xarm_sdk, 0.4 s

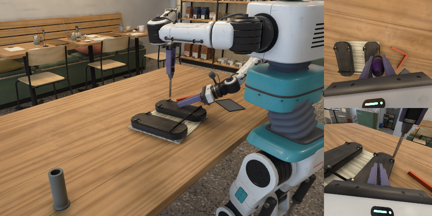R 471 137 59, 64 64 -43, 71 -71 0, 7. L 562 137 206, 1 1 -100, 54 -84 0, 32. Base. Camera -483 880 565, 76 -51 -40, -55 -83 0
right.set_servo_cartesian([470.6, 137.1, 59.3, 179.8, -64.3, 45.3])
right.set_gripper_position(49)
left.set_servo_cartesian([561.5, 136.5, 205.8, -179.9, -0.7, 33.0])
left.set_gripper_position(212)
base.move(0.0, 0.0, 0.0)

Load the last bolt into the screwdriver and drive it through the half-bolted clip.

right.set_servo_cartesian([470.1, 135.3, 52.5, 180.2, -63.2, 44.7])
right.set_gripper_position(58)
left.set_servo_cartesian([566.8, 139.0, 203.8, -179.9, -0.6, 33.0])
left.set_gripper_position(0)
